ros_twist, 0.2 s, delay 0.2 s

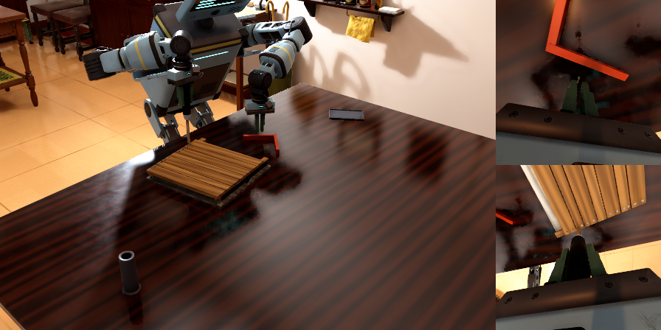R 464 -305 221, 1 0 -100, 17 -99 0, 29. L 492 12 28, 0 0 -100, -46 -89 0, 8. Base. Camera 1921 -1150 920, -69 53 -50, 61 79 0

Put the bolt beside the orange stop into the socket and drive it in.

right_twist: {linear: {x: 0.000, y: 0.000, z: -0.006}, angular: {x: 0.00, y: 0.00, z: 0.00}}
right_gripper: {position: 0.000}
left_twist: {linear: {x: 0.000, y: 0.000, z: 0.000}, angular: {x: 0.00, y: 0.00, z: 0.00}}
left_gripper: {position: 0.009}
cmd_vel: {linear: {x: 0.000, y: 0.000}, angular: {z: 0.00}}
